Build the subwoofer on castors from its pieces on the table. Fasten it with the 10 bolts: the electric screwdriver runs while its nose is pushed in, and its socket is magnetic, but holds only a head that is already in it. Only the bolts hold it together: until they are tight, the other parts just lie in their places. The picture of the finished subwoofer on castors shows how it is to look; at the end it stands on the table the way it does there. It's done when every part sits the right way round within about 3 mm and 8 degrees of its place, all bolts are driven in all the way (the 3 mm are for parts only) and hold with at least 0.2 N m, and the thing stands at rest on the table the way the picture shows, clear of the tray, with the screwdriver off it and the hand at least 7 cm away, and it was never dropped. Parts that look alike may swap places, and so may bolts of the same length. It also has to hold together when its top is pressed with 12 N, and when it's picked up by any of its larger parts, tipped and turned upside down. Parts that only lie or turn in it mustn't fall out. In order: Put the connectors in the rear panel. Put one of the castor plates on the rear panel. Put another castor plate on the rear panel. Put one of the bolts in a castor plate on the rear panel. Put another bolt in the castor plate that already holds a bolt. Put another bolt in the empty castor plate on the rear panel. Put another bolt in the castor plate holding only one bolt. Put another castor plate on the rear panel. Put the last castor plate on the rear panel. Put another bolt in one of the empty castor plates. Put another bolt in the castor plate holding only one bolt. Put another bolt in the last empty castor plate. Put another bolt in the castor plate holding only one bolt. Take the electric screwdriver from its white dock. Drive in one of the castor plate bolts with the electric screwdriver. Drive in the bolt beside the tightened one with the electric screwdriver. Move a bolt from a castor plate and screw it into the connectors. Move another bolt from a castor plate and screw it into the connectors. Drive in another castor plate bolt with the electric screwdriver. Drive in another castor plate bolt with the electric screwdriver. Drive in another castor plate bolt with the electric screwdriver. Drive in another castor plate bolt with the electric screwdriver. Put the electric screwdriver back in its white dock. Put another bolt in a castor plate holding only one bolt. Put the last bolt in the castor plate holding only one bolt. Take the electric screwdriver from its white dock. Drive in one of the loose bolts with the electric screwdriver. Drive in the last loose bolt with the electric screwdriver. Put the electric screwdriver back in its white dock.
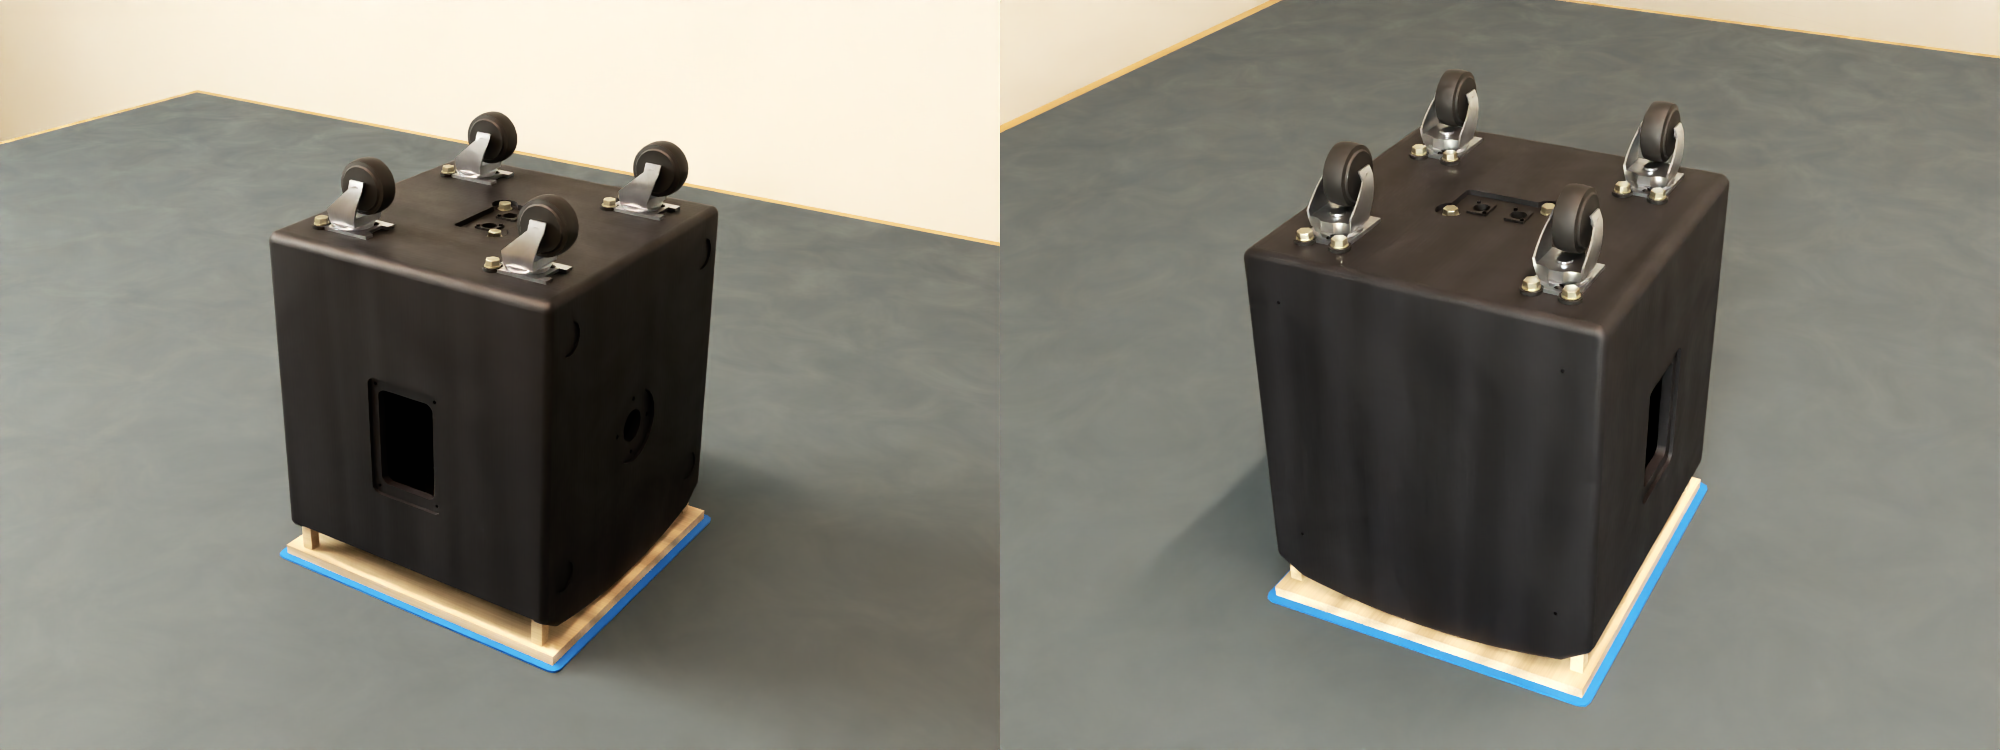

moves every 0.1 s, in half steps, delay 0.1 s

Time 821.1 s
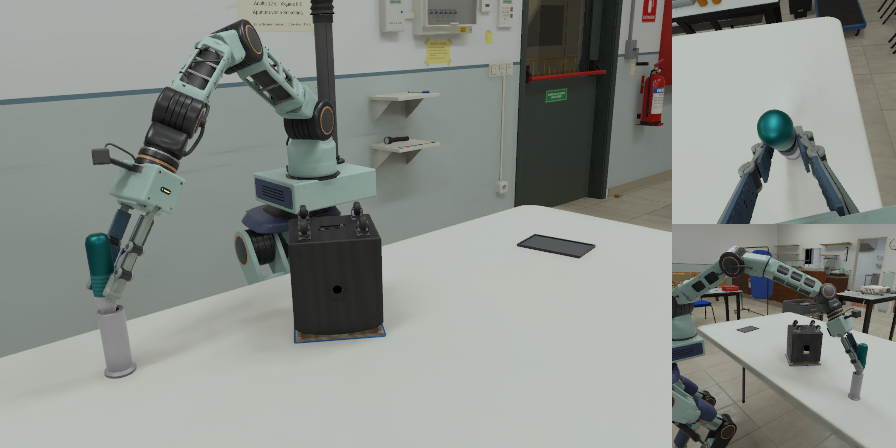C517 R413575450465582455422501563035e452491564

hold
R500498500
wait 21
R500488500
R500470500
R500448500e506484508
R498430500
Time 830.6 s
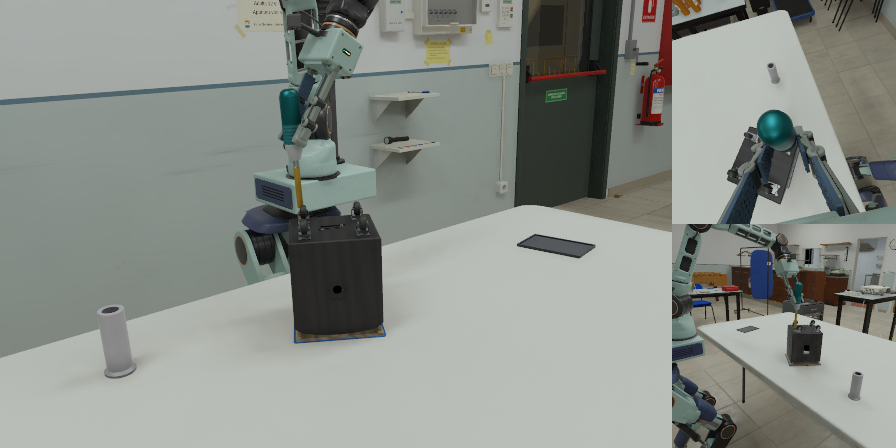C517 R483530501458585470441499581034e484453602

R502500502
hold
R500500500
R498500500
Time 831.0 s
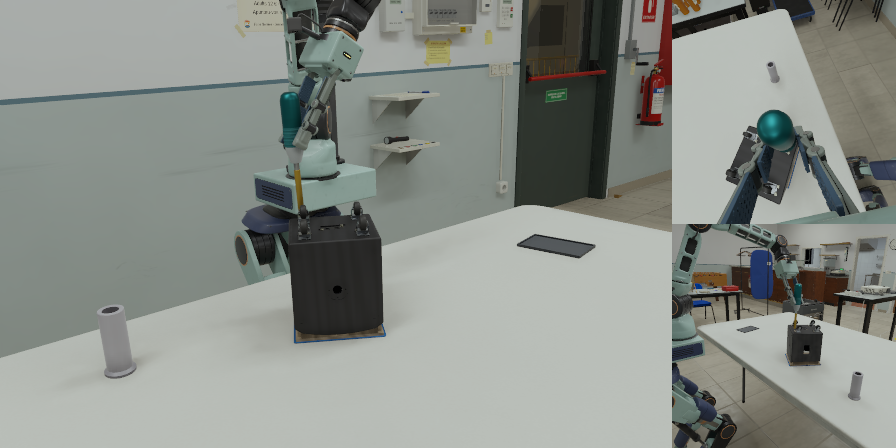C517 R484531501458585470441499581034e484453602

hold
R500500502
R500500502
R500500502
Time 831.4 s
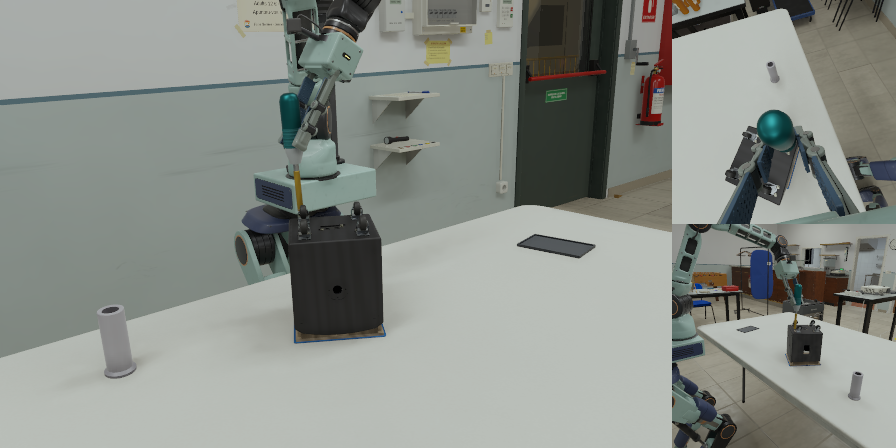C517 R483531501458585470441499581034e484453602

R500500500
R502502500
hold
R500500500
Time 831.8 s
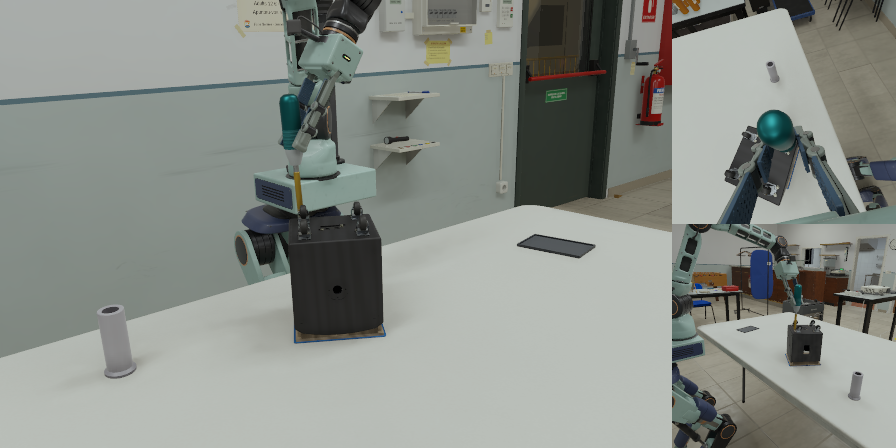C517 R483532501458585470441499581034e484453602

R500500500
hold
hold
hold
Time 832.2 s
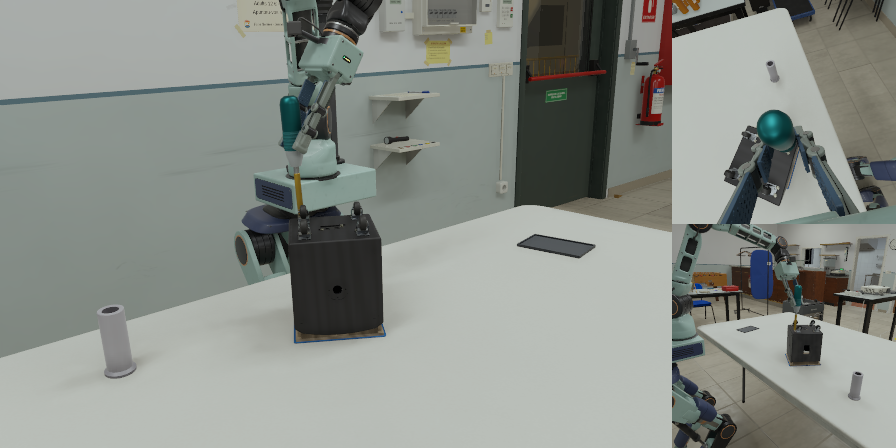C517 R483532501458585470441499581034e484453602

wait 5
R500498498
hold
R500500498
R502500502
R502498504
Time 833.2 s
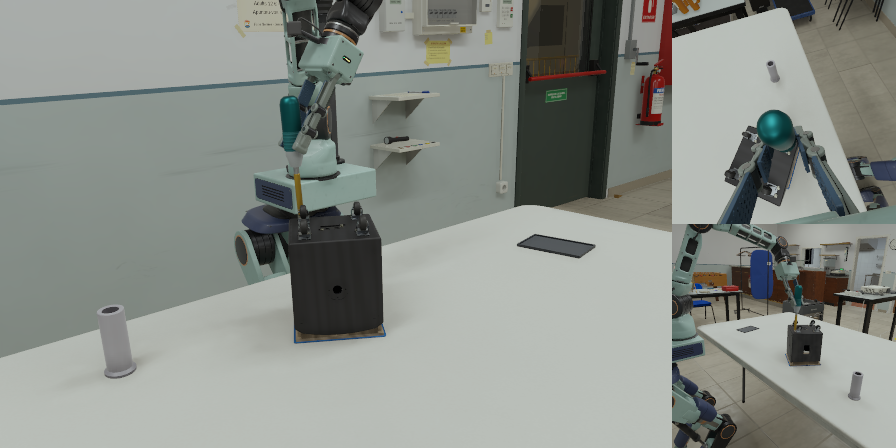C517 R483532501458585470441499581034e484453601

hold
R498498504
hold
R498498500
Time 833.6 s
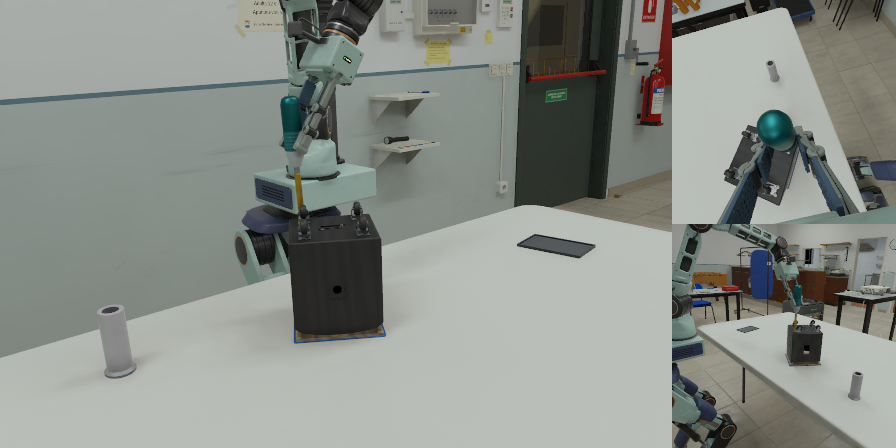C517 R483532501458585470441499581034e484453602

R498498498
R498498498
R500498498
R504498498
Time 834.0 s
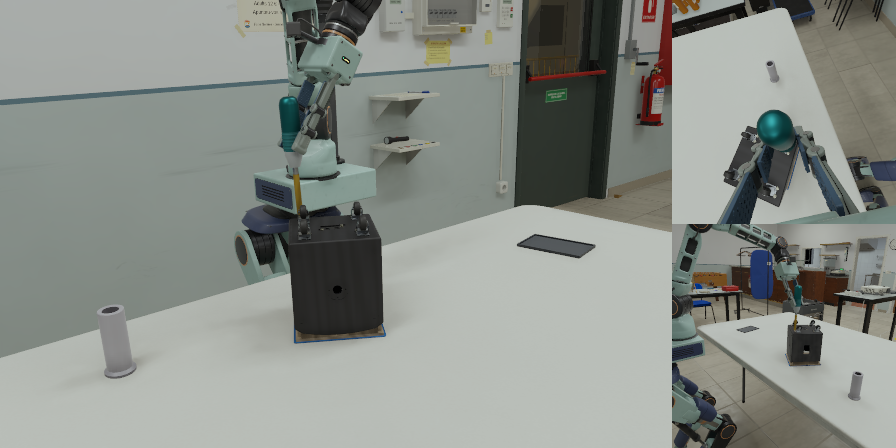C517 R483532501458585470441499581034e484453602

R504498498
R502498500
R500498502
hold
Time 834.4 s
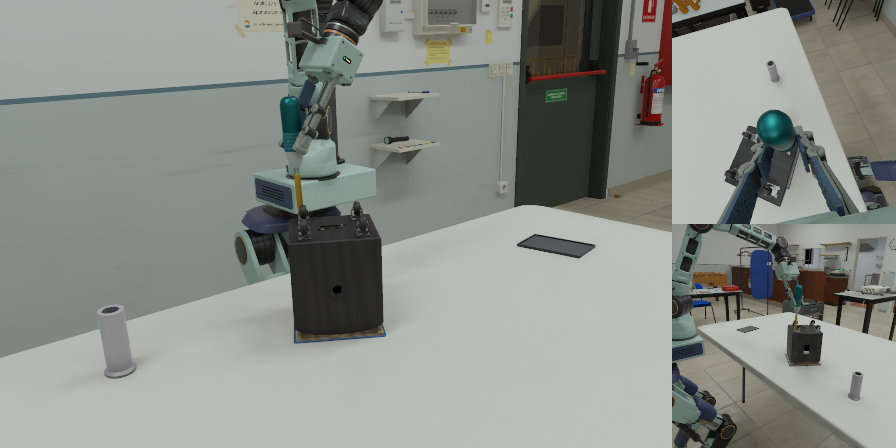C517 R483532501458585470441499581034e484454601

R500498502
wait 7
R500500500
hold
R500502500
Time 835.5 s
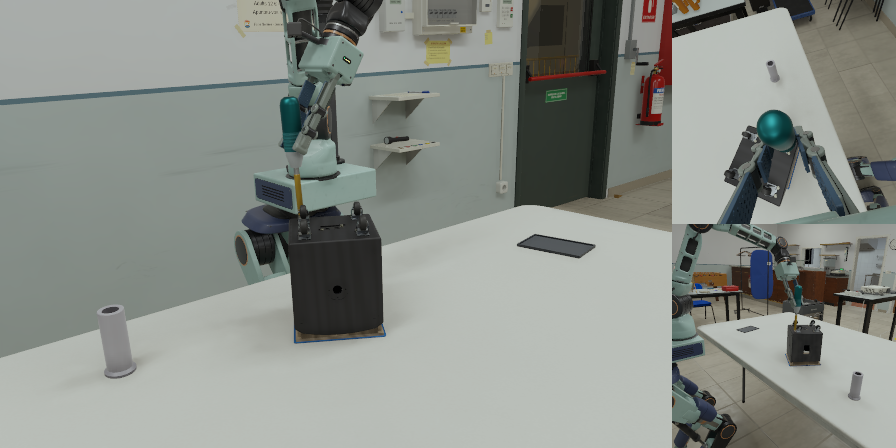C517 R483533501458585470441499581034e484453601

R500504502
R500506502
R502506500
hold
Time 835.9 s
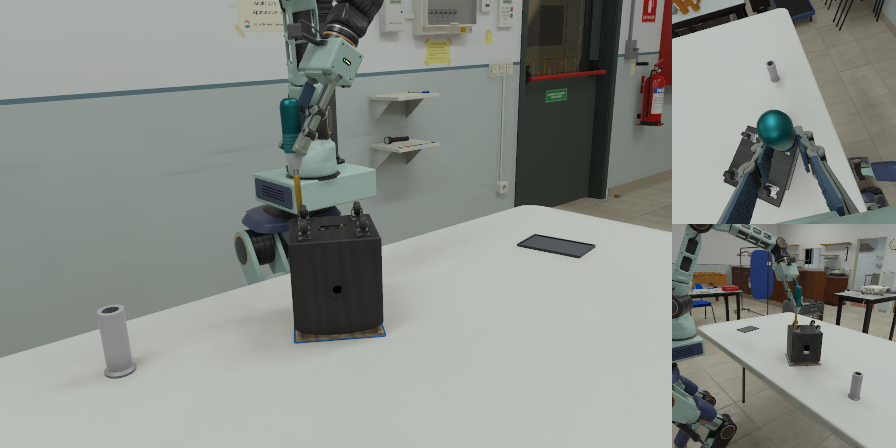C517 R483533501457585469441500581034e484453601

R500506500
hold
R500506500
hold
